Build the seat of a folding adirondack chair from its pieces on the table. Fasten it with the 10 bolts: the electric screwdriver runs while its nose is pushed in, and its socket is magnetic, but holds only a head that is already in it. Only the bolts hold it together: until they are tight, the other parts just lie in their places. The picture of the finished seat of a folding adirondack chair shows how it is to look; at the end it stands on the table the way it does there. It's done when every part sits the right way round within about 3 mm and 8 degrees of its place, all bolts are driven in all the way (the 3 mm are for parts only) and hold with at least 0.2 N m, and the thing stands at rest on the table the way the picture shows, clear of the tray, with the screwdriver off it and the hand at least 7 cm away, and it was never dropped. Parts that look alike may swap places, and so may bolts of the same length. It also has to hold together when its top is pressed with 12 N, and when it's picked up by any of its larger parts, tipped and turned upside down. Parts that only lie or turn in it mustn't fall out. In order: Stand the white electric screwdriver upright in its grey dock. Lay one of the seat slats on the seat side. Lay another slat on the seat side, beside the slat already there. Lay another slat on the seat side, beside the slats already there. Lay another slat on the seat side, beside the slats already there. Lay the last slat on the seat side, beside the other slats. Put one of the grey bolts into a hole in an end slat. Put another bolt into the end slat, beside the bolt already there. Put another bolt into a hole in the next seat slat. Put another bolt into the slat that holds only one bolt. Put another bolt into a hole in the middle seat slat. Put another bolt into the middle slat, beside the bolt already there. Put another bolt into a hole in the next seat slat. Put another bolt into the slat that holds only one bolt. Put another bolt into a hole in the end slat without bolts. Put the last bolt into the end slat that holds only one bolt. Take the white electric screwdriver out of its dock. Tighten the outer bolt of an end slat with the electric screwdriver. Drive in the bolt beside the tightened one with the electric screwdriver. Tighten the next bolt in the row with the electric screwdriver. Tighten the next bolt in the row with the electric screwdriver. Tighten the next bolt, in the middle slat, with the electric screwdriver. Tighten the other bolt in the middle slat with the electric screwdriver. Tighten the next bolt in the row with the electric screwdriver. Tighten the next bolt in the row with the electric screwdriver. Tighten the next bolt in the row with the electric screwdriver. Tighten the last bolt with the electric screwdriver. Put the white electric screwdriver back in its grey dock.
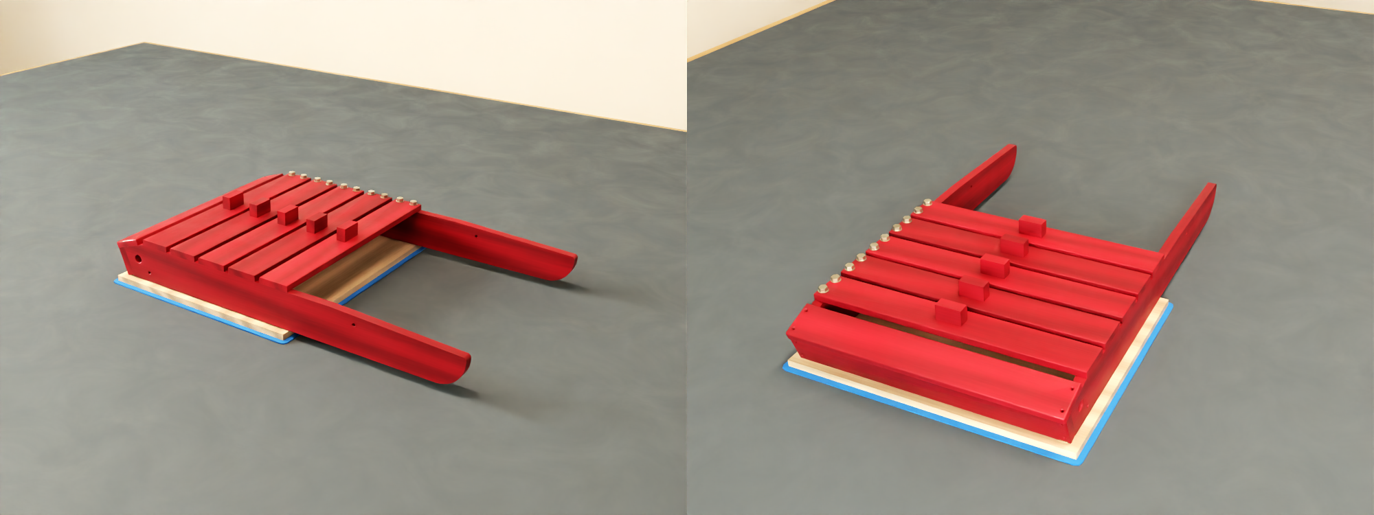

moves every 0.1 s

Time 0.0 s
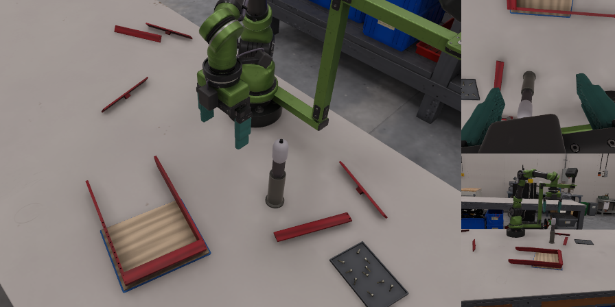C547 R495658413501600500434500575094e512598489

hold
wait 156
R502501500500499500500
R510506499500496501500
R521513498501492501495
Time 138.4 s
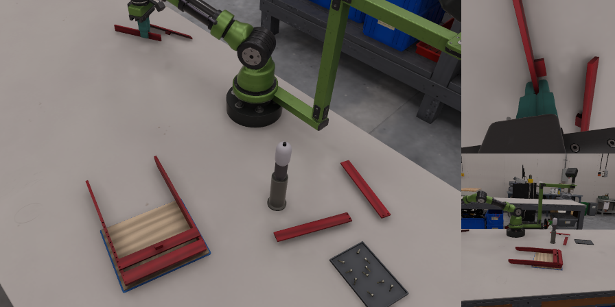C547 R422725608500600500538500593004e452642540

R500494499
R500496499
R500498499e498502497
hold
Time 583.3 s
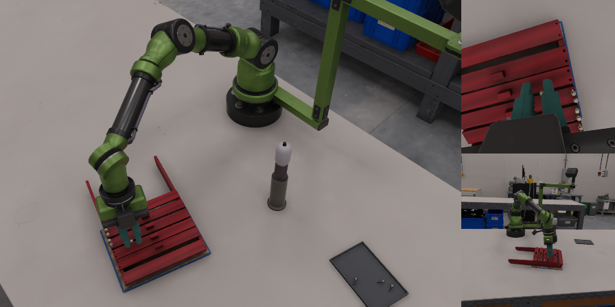C547 R444712384506599486408500460014e468635462

R501500500502489500500
hold
hold
hold
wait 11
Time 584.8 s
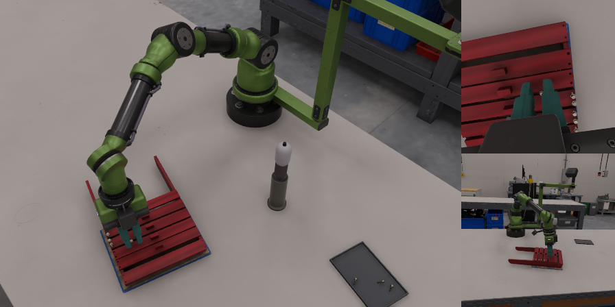C547 R445712384507599488411500455014e468636461

R499502501
R498506502
R498507503
R499506502
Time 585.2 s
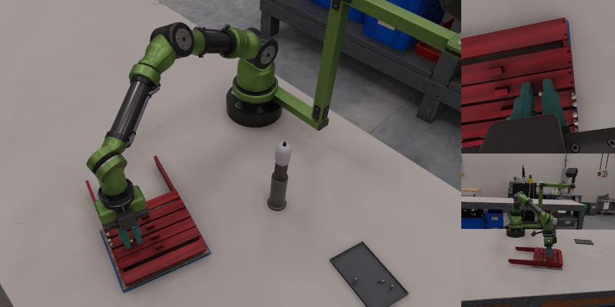C547 R444714385507599488411500455014e467637461

R500504500
R500503500
R500502500
R500502500
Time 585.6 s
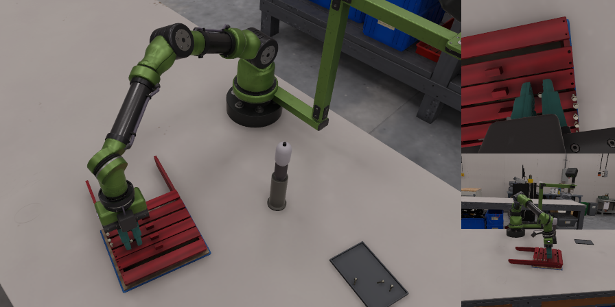C547 R444716384507599488411500455014e467637461

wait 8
R500500500500500500486
hold
hold
hold
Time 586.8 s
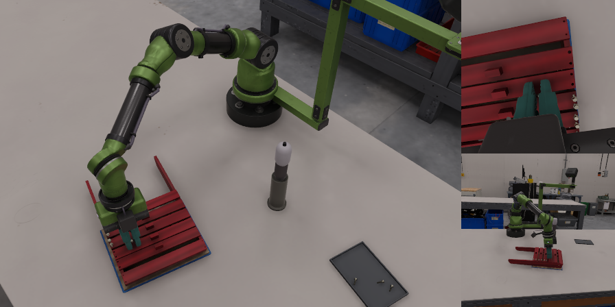C547 R444716384507599488411500455004e467638461

hold
hold
hold
R499496500
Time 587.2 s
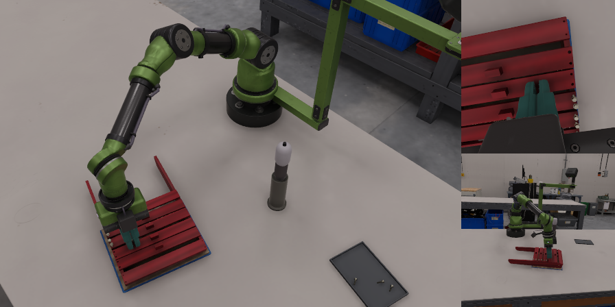C547 R444716384507599488411500455005e467638461

R499492500
R499490499
R500490499
R500490500
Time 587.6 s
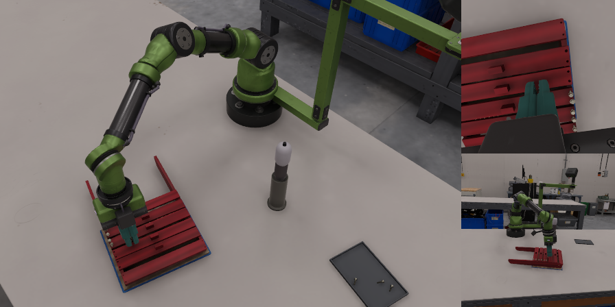C547 R444712384507599488411501455005e468636461

R499491500
R494494495
R489497489
R485499486
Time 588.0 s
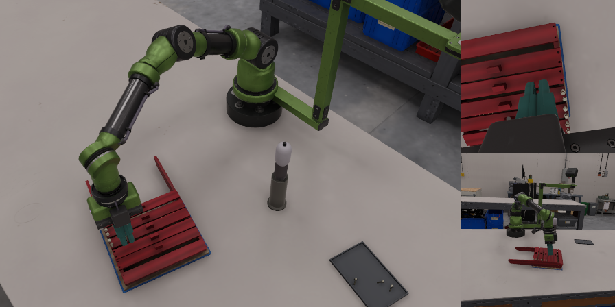C547 R441709382507599488411501455005e468639459

R485499486
R489503490
R494506494
R498505498
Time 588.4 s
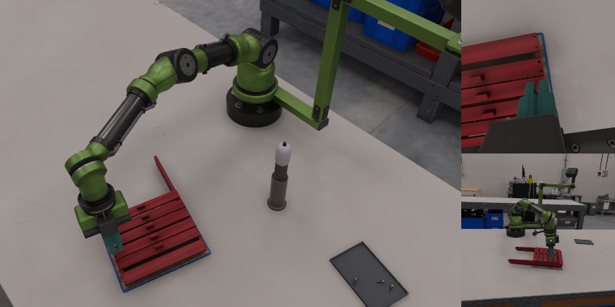C547 R437710378507599488411501455005e469648453

R499502500
hold
hold
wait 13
R498501500
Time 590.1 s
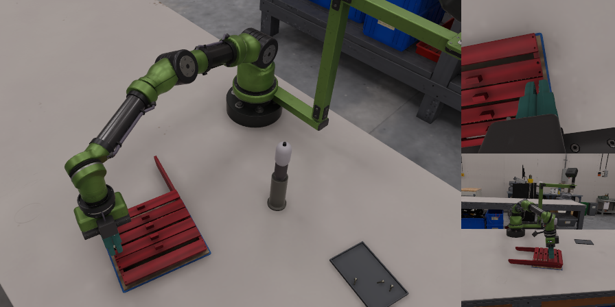C547 R436711378507599488411500455005e469648453

R496503500
R497503500
R499503500
R500502500
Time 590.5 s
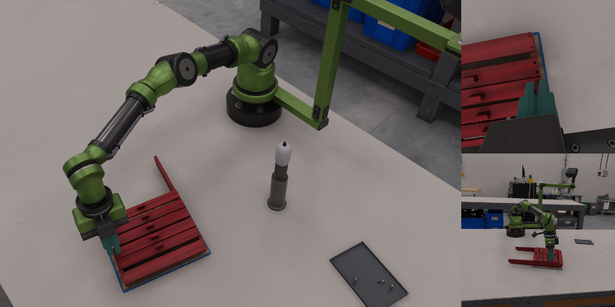C547 R435712378507599488411500454005e469650453

R499502500
hold
R500501499
R501501499
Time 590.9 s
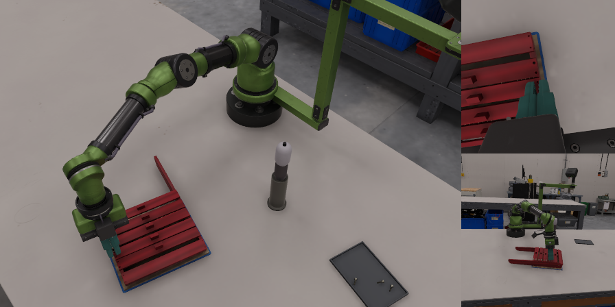C547 R435712377507599488411500455005e469650452

hold
hold
R499501500
hold
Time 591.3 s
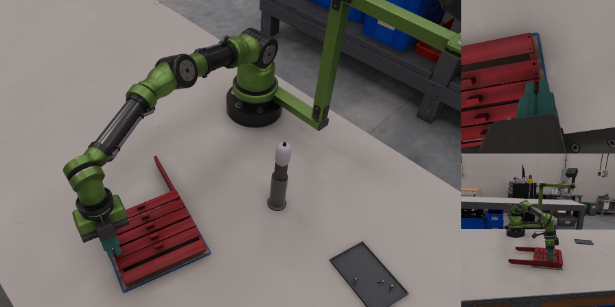C547 R435713377507599488411500455005e469650452

R499501500
R500501500
hold
hold
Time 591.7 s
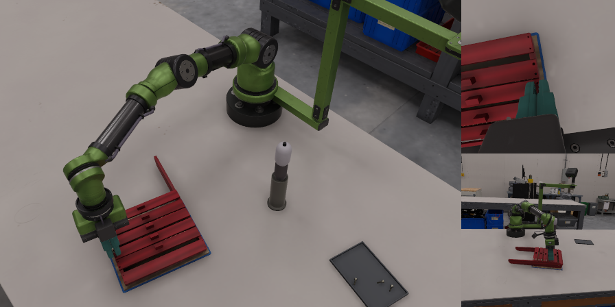C547 R435713377506599488411500455005e469651452

R501502501
hold
R501503501
hold
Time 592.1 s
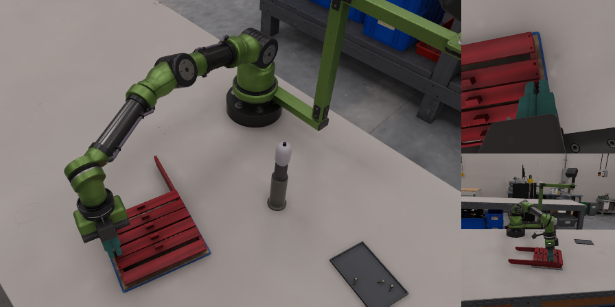C547 R435714378507599488411500455005e468650453

R500501501
R500501501
R500501500
R500502500
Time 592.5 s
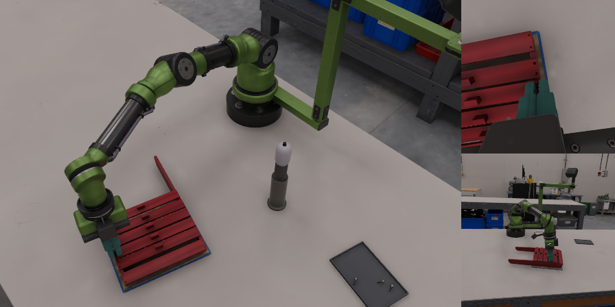C547 R435714378507599488411500455005e468650453

R500502500
hold
R500500499
hold
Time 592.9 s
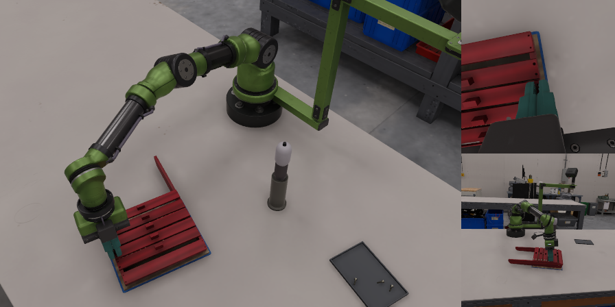C547 R435715378507599488411500455005e468650453

R501500500
hold
R502501500
hold
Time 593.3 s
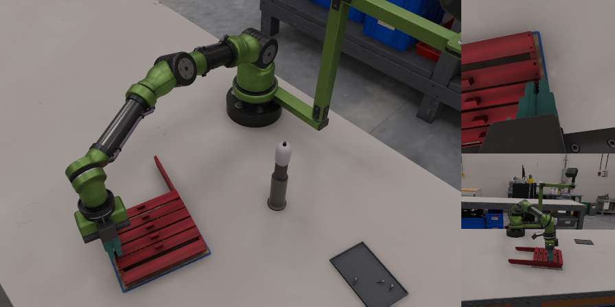C547 R435714378506599488411500455005e468650453

R501501501
hold
R500502501
hold
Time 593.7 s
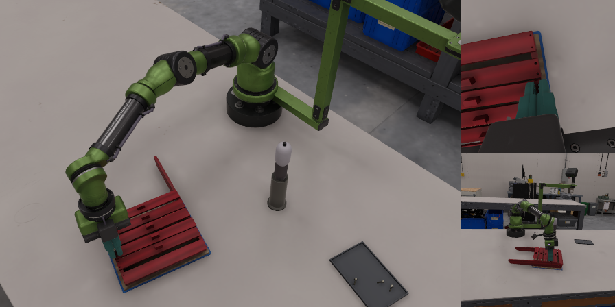C547 R436714378507599488411500455005e468649453

R499501500
hold
R498501499
hold
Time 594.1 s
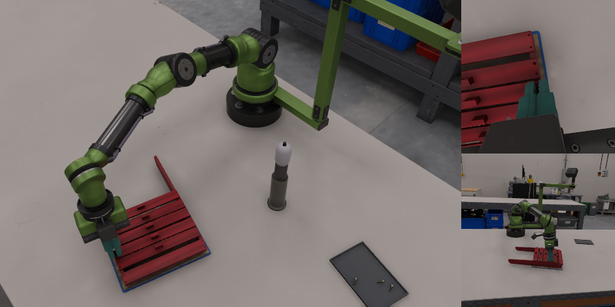C547 R435715378507599488411501455005e468650453

R500501499
hold
hold
hold
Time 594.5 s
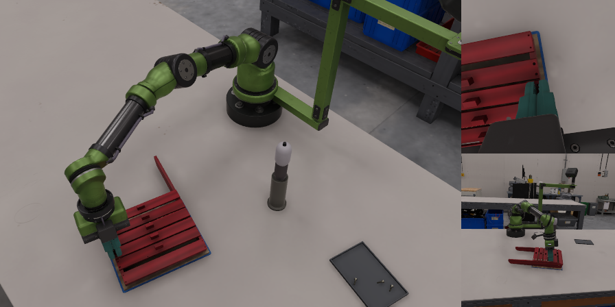C547 R435715378507599488411500455005e468650453

hold
hold
hold
hold
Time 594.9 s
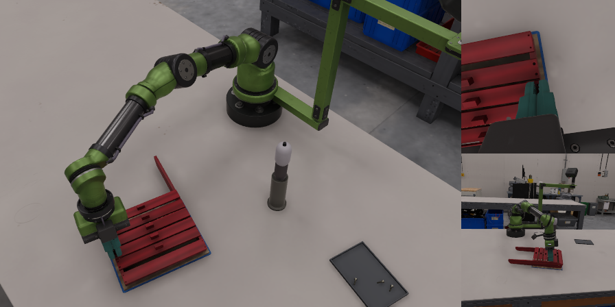C547 R435715378507599488411500455005e468650453

hold
hold
hold
hold
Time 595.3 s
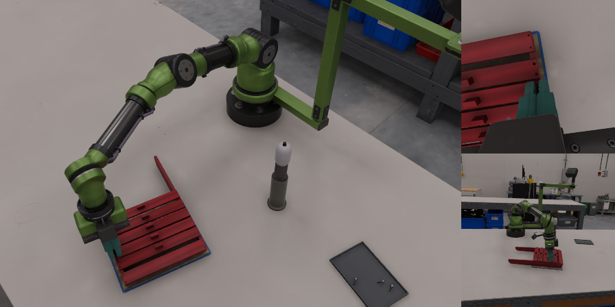C547 R435715378507599488411500455005e468650453

hold
hold
hold
hold
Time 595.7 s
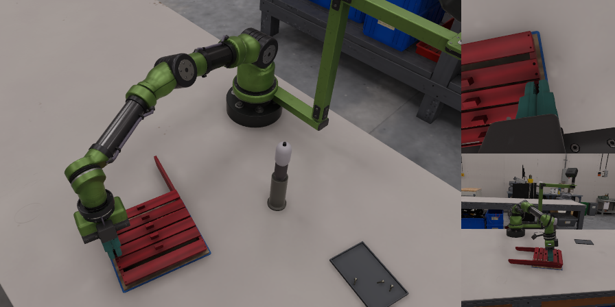C547 R435715378507599488411500455005e468650453

hold
hold
hold
hold
